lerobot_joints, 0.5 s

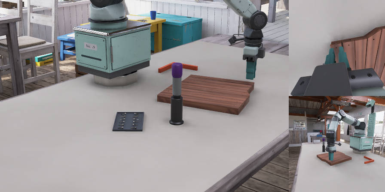R joints -10 69 33 76 -44 48 42, 513 244 60, 0 0 -100, 23 -97 0, 14. Camera 1287 -1265 583, -62 70 -34, 75 66 -1
{"j1.pos": -9.5, "j2.pos": 68.9, "j3.pos": 32.8, "j4.pos": 76.3, "j5.pos": -43.6, "j6.pos": 47.5, "j7.pos": 41.7, "grip.pos": 15}

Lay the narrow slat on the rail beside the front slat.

{"j1.pos": -9.7, "j2.pos": 67.5, "j3.pos": 31.0, "j4.pos": 82.5, "j5.pos": -44.7, "j6.pos": 42.8, "j7.pos": 45.0, "grip.pos": 15}
